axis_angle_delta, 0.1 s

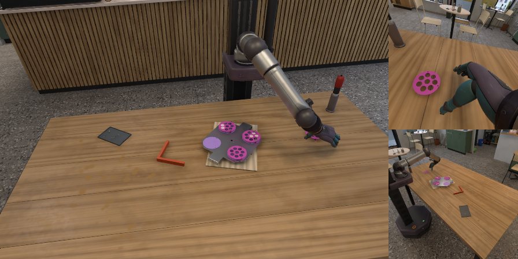R 572 229 49, -41 11 -90, 25 97 0, 96, tips 15 -12 123, 21 106 124, 4 106 125, -13 107 122, -27 102 104. Base. Camera 1454 -401 877, -78 5 -62, 10 99 -4

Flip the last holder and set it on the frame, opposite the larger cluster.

position: -1.1 0.3 0.0; rotation: -0.21 -0.98 0.00 2.9; thumb: 0.0 0.4 0.1; index: 0.0 -0.2 0.1; middle: 0.0 -0.2 0.0; ring: 0.0 -0.2 0.0; little: -0.1 0.3 -0.2
base: 0.0 0.0 0.0
